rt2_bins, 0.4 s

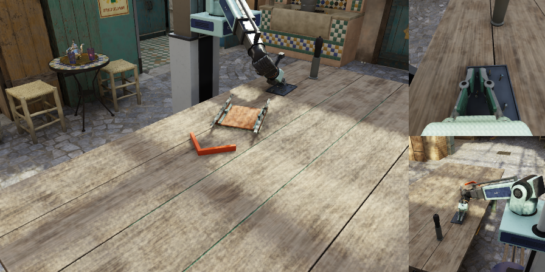R 493 -71 21, -6 82 -57, 100 7 0, 11. Base. Camera 1290 -1474 610, -60 63 -50, 73 68 0

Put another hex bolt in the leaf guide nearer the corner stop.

0 128 128 128 128 128 128 239 128 128 128
